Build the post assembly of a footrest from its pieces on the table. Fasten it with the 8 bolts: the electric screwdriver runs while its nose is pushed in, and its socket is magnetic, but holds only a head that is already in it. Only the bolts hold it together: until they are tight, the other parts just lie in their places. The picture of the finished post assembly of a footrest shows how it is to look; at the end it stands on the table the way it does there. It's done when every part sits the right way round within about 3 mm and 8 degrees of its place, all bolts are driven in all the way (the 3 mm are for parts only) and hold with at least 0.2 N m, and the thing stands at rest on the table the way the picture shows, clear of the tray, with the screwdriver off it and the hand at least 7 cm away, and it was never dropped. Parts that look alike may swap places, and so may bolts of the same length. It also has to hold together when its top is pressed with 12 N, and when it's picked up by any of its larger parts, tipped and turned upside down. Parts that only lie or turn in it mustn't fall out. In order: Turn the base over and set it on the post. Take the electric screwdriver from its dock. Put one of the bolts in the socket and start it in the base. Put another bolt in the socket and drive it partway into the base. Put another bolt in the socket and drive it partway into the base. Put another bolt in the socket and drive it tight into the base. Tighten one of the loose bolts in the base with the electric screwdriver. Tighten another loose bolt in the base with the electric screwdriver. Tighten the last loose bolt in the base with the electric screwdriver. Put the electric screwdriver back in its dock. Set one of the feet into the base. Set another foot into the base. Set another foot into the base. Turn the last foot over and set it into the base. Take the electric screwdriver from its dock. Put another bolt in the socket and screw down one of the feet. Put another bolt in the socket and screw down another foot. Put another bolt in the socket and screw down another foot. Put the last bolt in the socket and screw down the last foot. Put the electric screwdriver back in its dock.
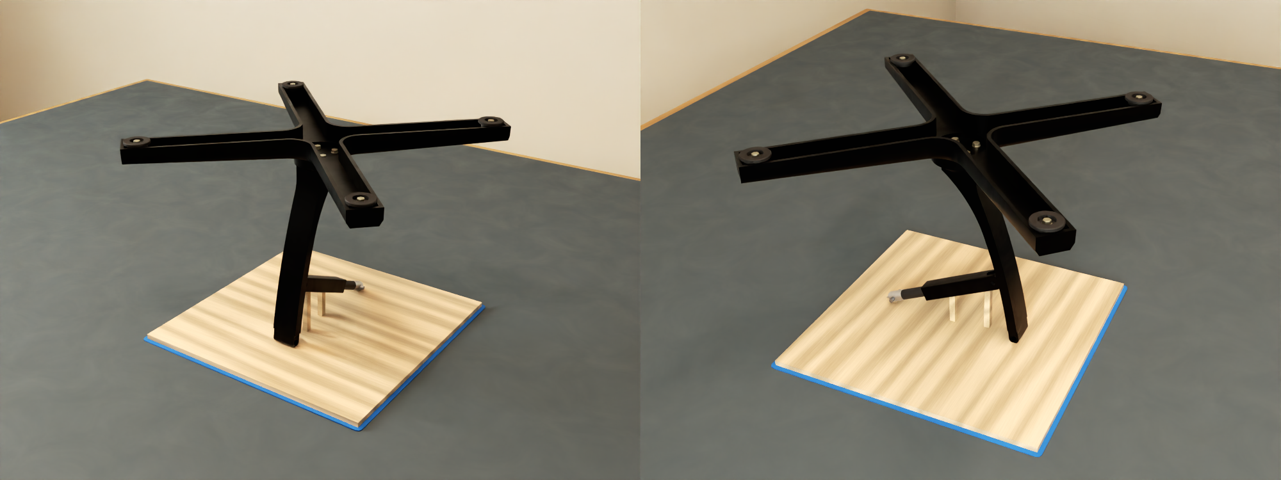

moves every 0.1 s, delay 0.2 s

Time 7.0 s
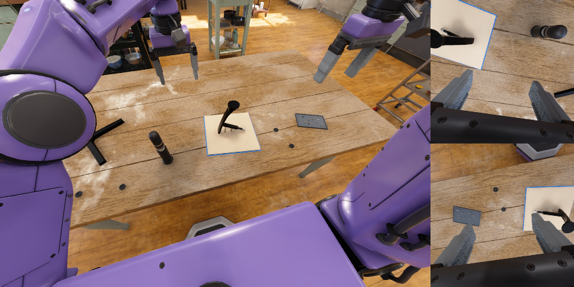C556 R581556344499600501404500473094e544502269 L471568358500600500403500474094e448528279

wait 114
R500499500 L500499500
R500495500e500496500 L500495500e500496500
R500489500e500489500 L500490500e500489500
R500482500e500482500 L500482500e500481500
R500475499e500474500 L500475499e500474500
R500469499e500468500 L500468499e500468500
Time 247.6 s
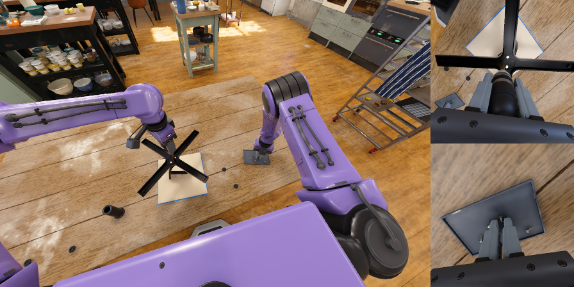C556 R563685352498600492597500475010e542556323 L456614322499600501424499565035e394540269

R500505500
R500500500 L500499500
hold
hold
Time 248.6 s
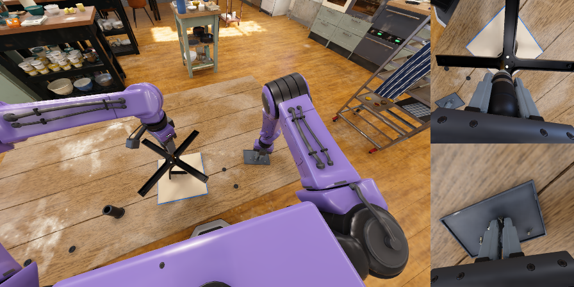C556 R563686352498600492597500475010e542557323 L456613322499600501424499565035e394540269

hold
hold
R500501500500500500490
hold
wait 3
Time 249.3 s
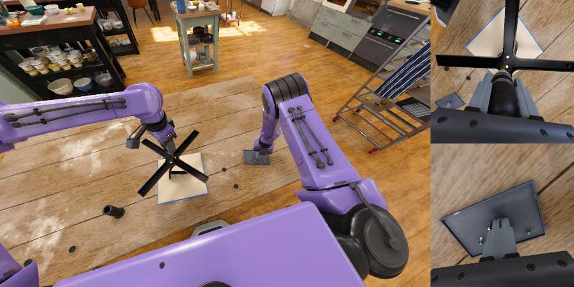C556 R564686352498600493597500475002e542557324 L456613322499600501424499565035e394540269

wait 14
R500498499
R499488499
R496477499500498502500
R487471497500492506500
R478474494500486510500
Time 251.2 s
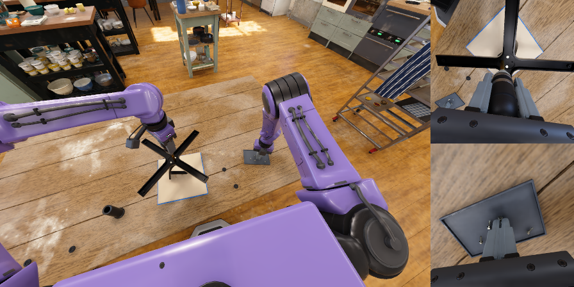C556 R563684351498600493597500475002e541554323 L456613322499600500424499565035e394540269

R471484492501482513500
R468494492502480515500
R467500491503480516500
R467502491503479517500
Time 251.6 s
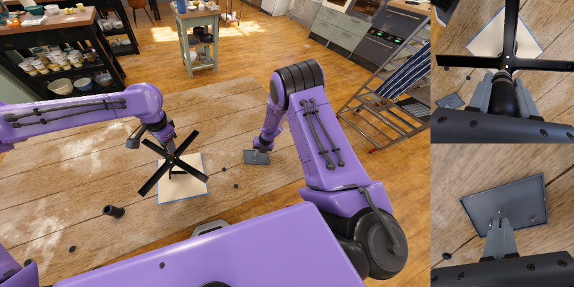C556 R555677350487599492599512493002e546547321 L456613322499600501424499565035e394540269

R467501491504480517500
R467500491505480517500
R467499491506480516500
R468498491507480516500
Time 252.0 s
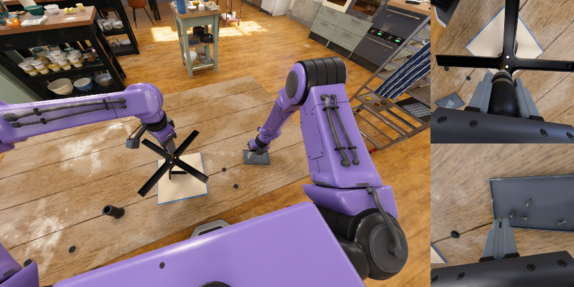C556 R546677347473596492595528513002e556546322 L456613322499600501424499565035e394540269

R468497491508481516500
R469496491508482516500
R469495492509482517500
R469494492510482517500
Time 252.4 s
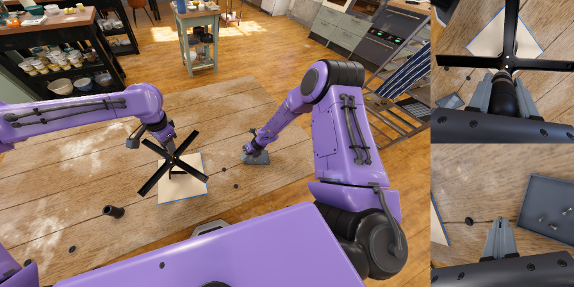C556 R536677344459591491584542536002e566548322 L456613322499600501424499565035e394540269

R470493492511482517500
R471492491511483516500
R472491491512484516500
R473490492513484516500 L500500500
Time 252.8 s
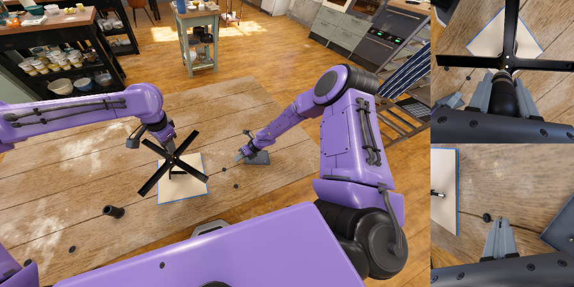C556 R526675342445583491566550556002e575552322 L456613322499600501424499565035e394540269

R474490492513485516500 L500496500
R475489492514485517500 L500490500
R475488491514485517500 L503476501500499500500
R475487491515486517500 L509465502500496500500
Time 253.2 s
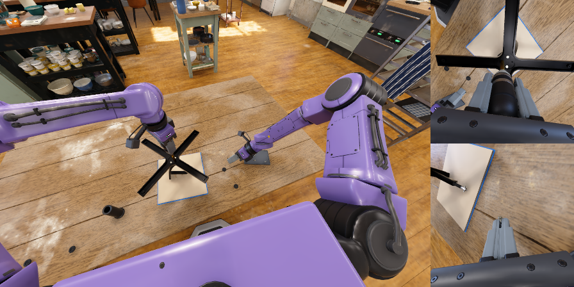C556 R516672339431572491543550575002e584558320 L456613322499600500424499565035e394539269

R476486491516487516500 L525470506500490500500e523482507
R477486492516488516500 L541481510500484500500
R478485492517489517500 L553492513500479500500
R479485492517489517500 L558497514500477500500e551488523
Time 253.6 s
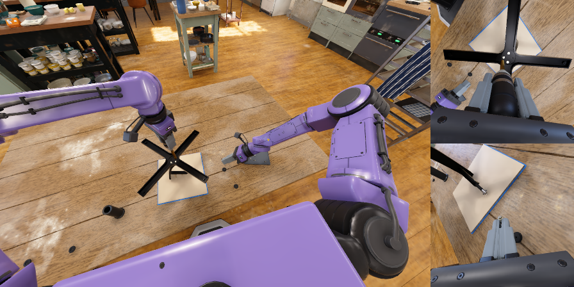C556 R508668337421560491522542588002e591565319 L463604324499600500418499558035e400534270

R480485492518490517500 L559498514500476500500
R481484492518490516500 L558501513501477500500
R482483492518491516500 L555511513501478499500e552502519
R483484493518492516500 L548523511501481499500
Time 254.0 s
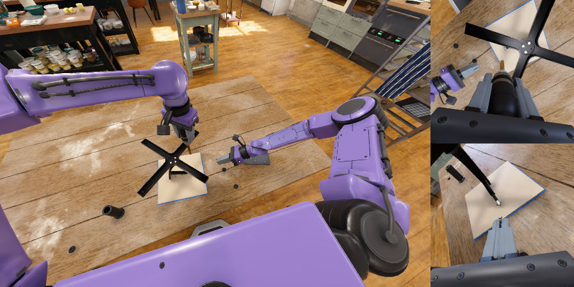C556 R500663334412546491504526596002e595572316 L481603328499600499406499535035e417530277

R486485493517494515500 L533533508500486499500
R488487495514495513500 L518537505
R491490495511496510500 L506532502e506514510
R493493496507498506500 L501524499
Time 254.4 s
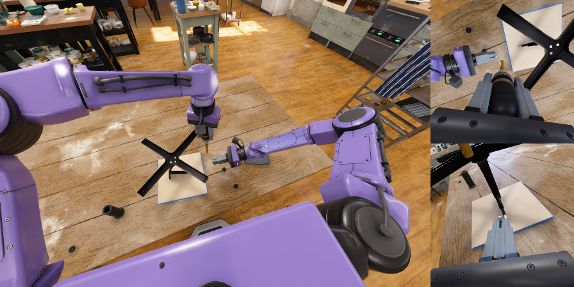C556 R495658331406533491493507600002e598578313 L493612331499600499402499518035e429533282

R496495497504499504500 L499514498
hold
hold
hold
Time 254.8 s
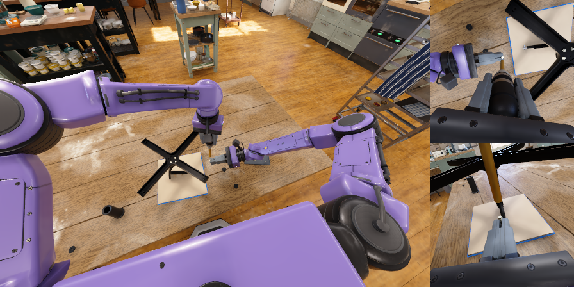C556 R494656331404528492491500600002e599580313 L494618331500600500402500518035e430536284

hold
hold
hold
L500499500
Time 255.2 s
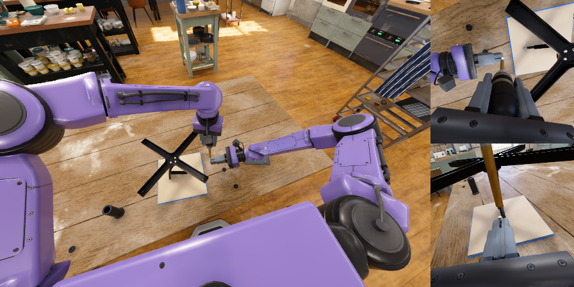C556 R494656331404528492491500600002e599580313 L494618331500600500402500518035e430536284

hold
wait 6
L500503498
L499509496
L499512496
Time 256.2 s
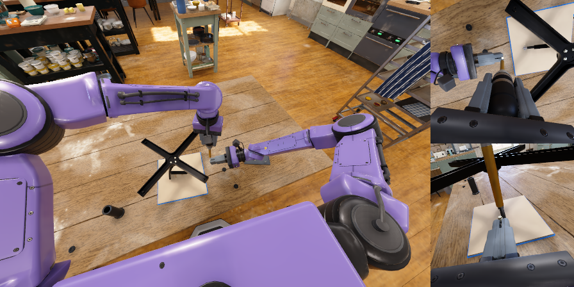C556 R494656331404528492491500600002e599580313 L494619331500600500402500518035e430536284

L499511497
L499508498
L500506499
L500504499
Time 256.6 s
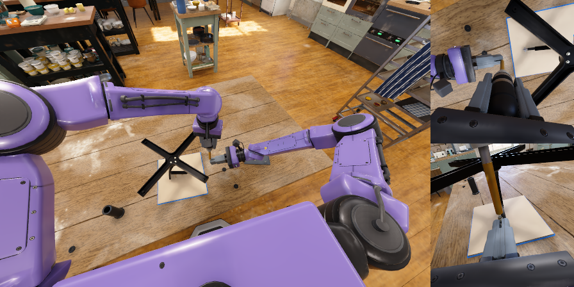C556 R494656331404528492491500600002e599580313 L494622330500600500402500518035e430537285

L500503499
L500502499
hold
hold
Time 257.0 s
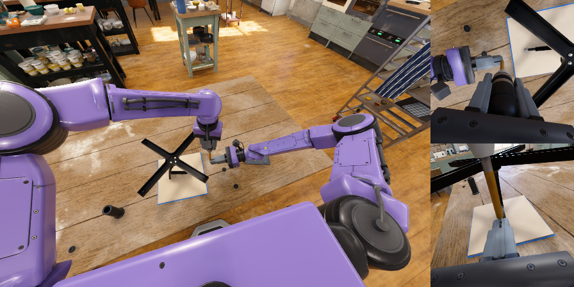C556 R494656331404528491491500600002e599580313 L494624330500600500402500518035e430537285

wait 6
L499500500
L499501500500503500500
L499501500500514500500e495507503
L499501500500526500500
L500501500500535500500
L500501500500539500500e490516506
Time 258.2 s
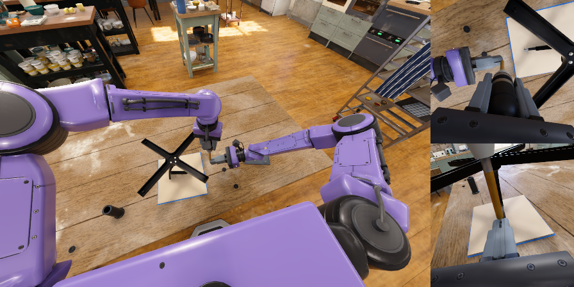C556 R494656331404528492491500600002e599580313 L494624330500600500403500525035e428539285

L500500499501540500500
L500500499501540500500
L500500499500540500500e491516505
L500499500500540500500
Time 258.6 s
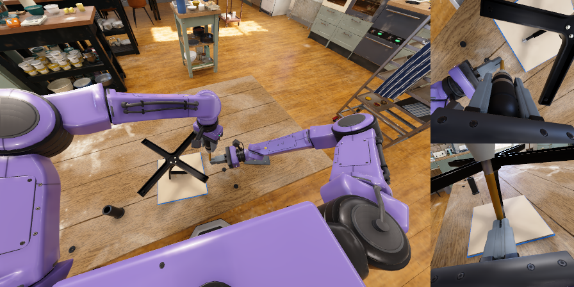C556 R494656331404528492491500600001e599580313 L494625330500600500422500563035e425543287

L500499500500541500500
L500499500500541500500e492517504
L500500500500541500500
L500499500500537500500
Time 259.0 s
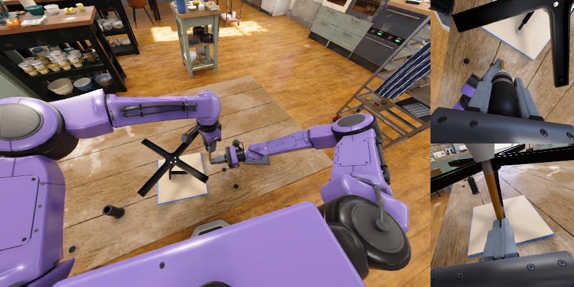C556 R494656331404528492491500600001e599580313 L493625330500600500463500593035e423549289

L500499500500526500500
hold
L500499499501506500500
hold
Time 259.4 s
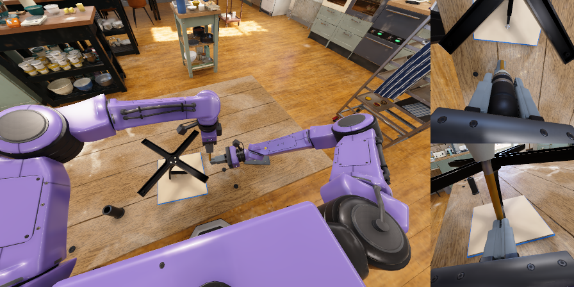C556 R494656331404528492491500600001e599580313 L493625330500600500495500600035e422552289

hold
hold
hold
hold
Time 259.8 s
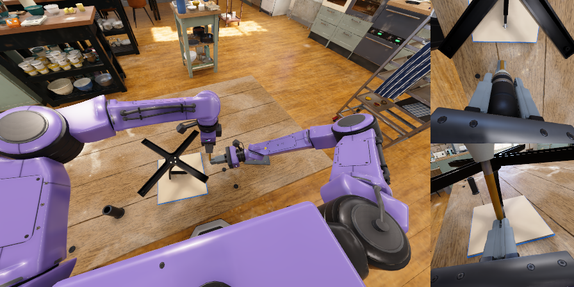C556 R494656331404528492491500600002e599580313 L493625330500600501497499600035e422552289

L500500500
L500501500
hold
R500500500501500500514
R500499500500500500511
R500500500500500500500
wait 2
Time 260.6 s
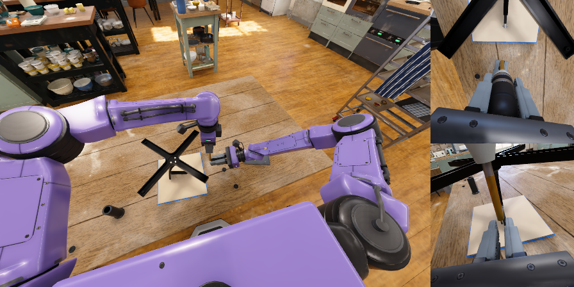C556 R494656331404528492491500600013e599580313 L493625330500600501497499600035e422552289

hold
hold
hold
hold
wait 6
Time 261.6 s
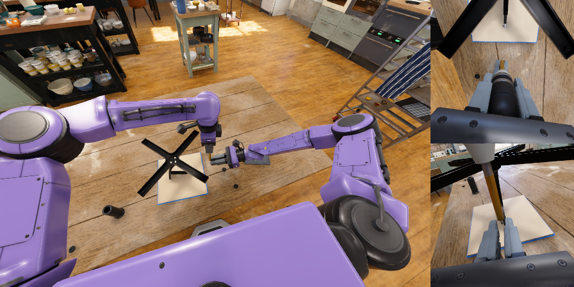C556 R494656331404528492491500600013e599580313 L493625330500600501497499600035e422552289

hold
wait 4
L500493499
L500485499
L500468499e499487496
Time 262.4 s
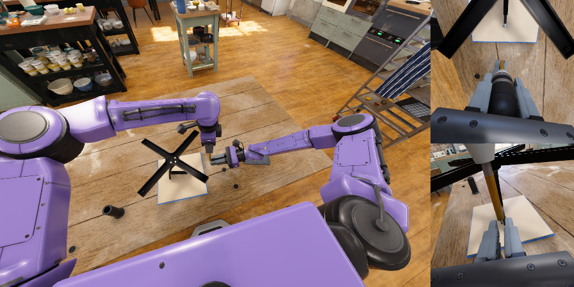C556 R494656331404528492491500600013e599580313 L493624329500600501497499600035e422552289

R500499499 L500453499
L495444499500497500500
L488443498500493500500e492472486
L476457497500487500500
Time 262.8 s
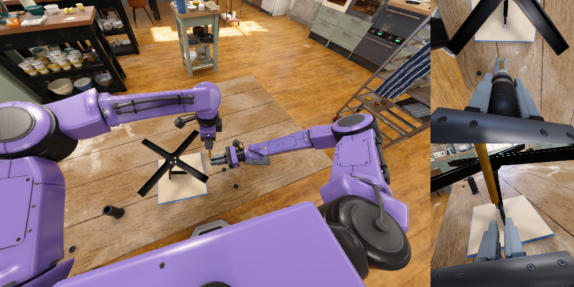C556 R494656331404528492491500600013e599580313 L493611329500600501495499600035e421546287

L466473496500482500500
L459487496499479500500
L457495496499477500500
L456498496499476500500e469493481
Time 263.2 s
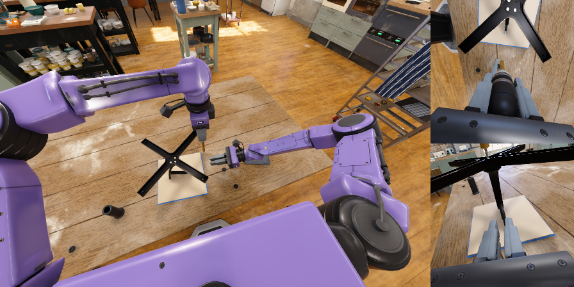C556 R494656331404528492491500600013e599580313 L482602328500600501477499597035e414539282

L457499496500475500500
L457499495500475500500
L457498495500476500500
L457498495500476500500e474495478
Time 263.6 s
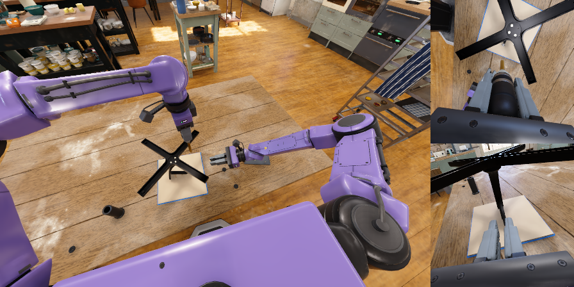C556 R494656331404528492491500600013e599580313 L469602327500600501451499587035e405537276

L457499495500476501500
L461500496500478501500
L467502496499481500500
L476506497499487500500
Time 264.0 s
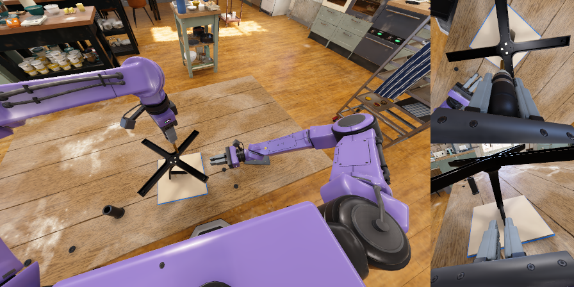C556 R494656331404528492491500600013e599580313 L456602326499600501431499572035e397535268

L485509498500492500500
L492508499500496500500
hold
L499501500500499500500
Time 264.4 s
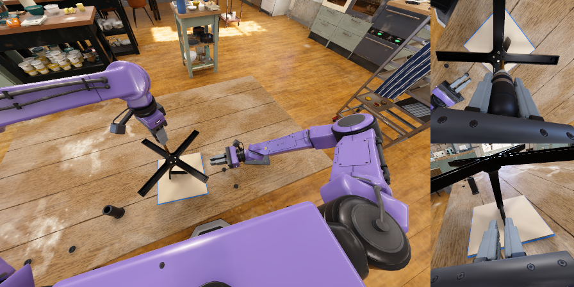C556 R494656331404528492491500600013e599580313 L451604326500600501424499565035e393536265

hold
hold
hold
hold
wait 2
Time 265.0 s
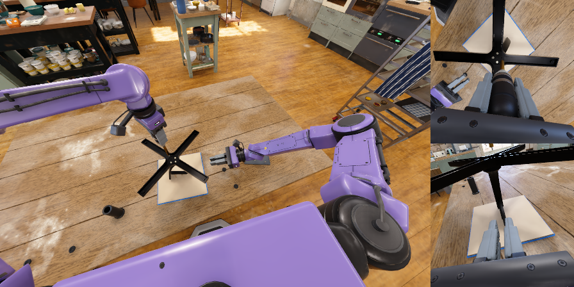C556 R494656331404528492491500600013e599580313 L450605326500600501424499564035e393536265

hold
L500499499
L500501499
L500507499e498506502
L500511499
L500513498
L500512499
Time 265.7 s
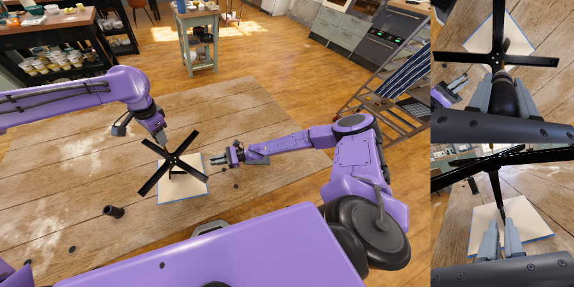C556 R494656331404528492491500600013e599580313 L450606326500600500424499565035e393537266

L500509499
L500505500
L501502500
hold
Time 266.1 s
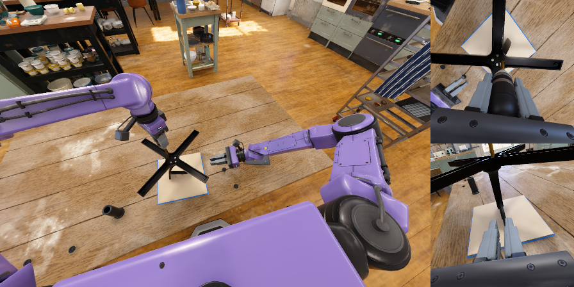C556 R494656331404528492491500600013e599580313 L450610325500600500424499565035e392538267

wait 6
L500500500
L500501500
L500502499
L499503499
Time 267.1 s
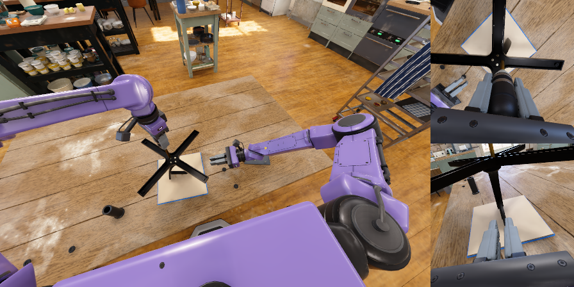C556 R494656331404528492491500600013e599580313 L451610326500600501424499565035e392539267

L499503499
L499503499
L500504499
L500504500
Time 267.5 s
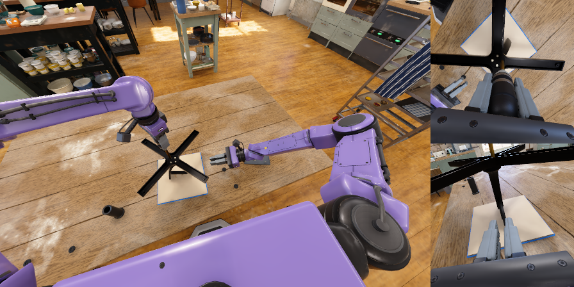C556 R494656331404528492491500600013e599580313 L450611325500600501424500564035e392539267

L500504500
L500504500
L500505500
hold
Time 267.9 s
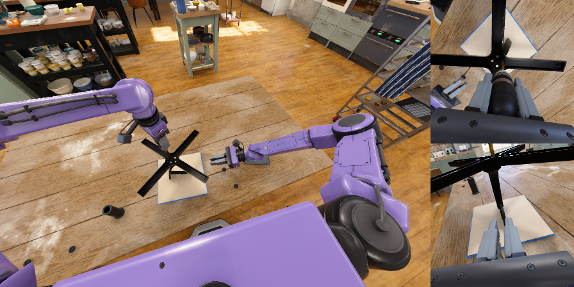C556 R494656331404528492491500600013e599580313 L450613326500600501424500564035e392539267

L500499500
hold
hold
hold
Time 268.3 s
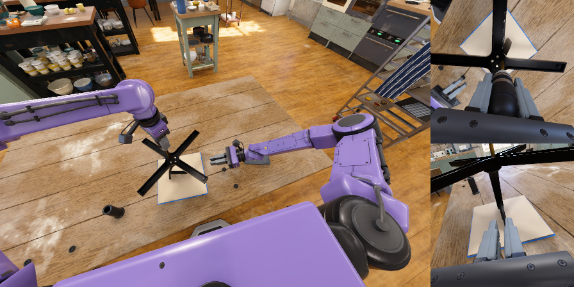C556 R494656331404528492491500600013e599580313 L450613326500600501424499565035e392539267

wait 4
L500501500
L500503500
L500504500
L500505500
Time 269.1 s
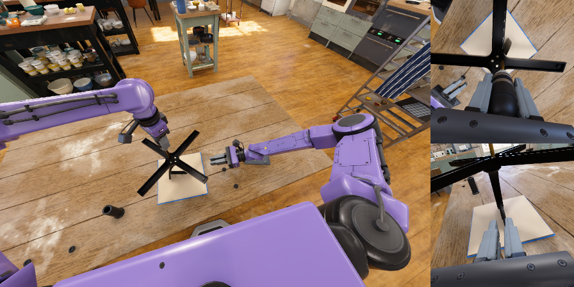C556 R494656331404528492491500600013e599580313 L451613326500600501424499564035e392539267

hold
hold
hold
hold
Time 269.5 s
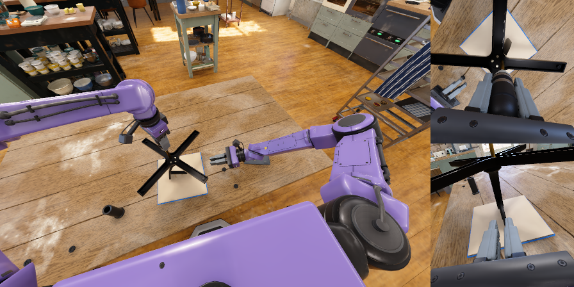C556 R494656331404528492491500600013e599580313 L451613326500600501424499564035e392539268

hold
hold
hold
hold
